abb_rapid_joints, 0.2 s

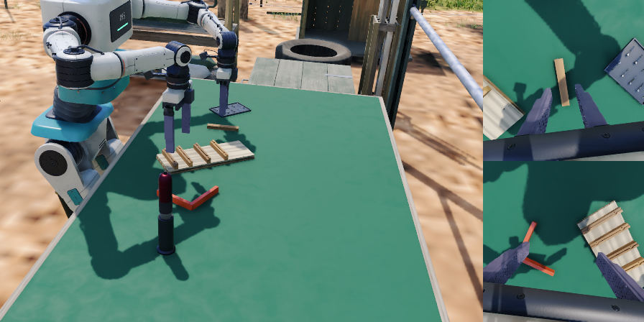R joints 93 64 -95 117 -89 87 -120, 401 -279 913, 1 1 -100, 11 99 1, 128. L joints 81 35 -92 96 82 -85 63, 472 152 844, -1 1 -100, -3 100 1, 44. Torso joints 350. Base. Camera 729 -1654 1598, -9 88 -47, 99 13 6
T_ROB_R: MoveAbsJ [93.4,63.6,-94.7,117.2,-89.4,87.4,-120.4], vmax, fine, tool0;
T_ROB_R: g_MoveTo 128.0;
T_ROB_L: MoveAbsJ [81.4,34.8,-91.5,95.6,82.4,-84.9,63.1], vmax, fine, tool0;
T_ROB_L: g_MoveTo 44.4;
Set_torso [350.4];
Set_base [0.0,0.0,0.0];

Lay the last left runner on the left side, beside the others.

T_ROB_R: MoveAbsJ [94.1,68.8,-93.9,118.4,-88.6,89.3,-118.8], vmax, fine, tool0;
T_ROB_L: MoveAbsJ [79.4,33.9,-92.2,94.6,80.5,-83.0,63.2], vmax, fine, tool0;
